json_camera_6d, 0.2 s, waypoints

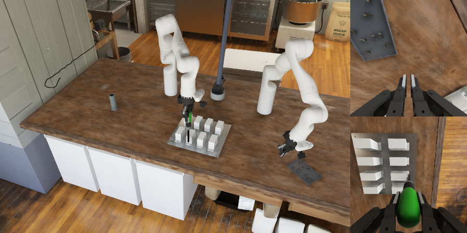R 70 -2 1554, 3 78 62, -38 59 -72, 34. L 557 184 1505, -15 62 77, -94 16 -31, 8. Camera 1190, -3 -78 -62
{"right": {"position": [0.070, -0.002, 1.554], "rotation": [0.925, 0.214, -0.314, -0.379, 0.587, -0.715], "gripper": 0.034}, "left": {"position": [0.557, 0.184, 1.505], "rotation": [0.315, 0.772, -0.552, -0.937, 0.160, -0.311], "gripper": 0.008}}

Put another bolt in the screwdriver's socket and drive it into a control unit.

{"right": {"position": [0.070, 0.001, 1.558], "rotation": [0.924, 0.213, -0.316, -0.380, 0.586, -0.716], "gripper": 0.025}, "left": {"position": [0.570, 0.192, 1.498], "rotation": [0.554, 0.673, -0.490, -0.824, 0.359, -0.439], "gripper": 0.009}}
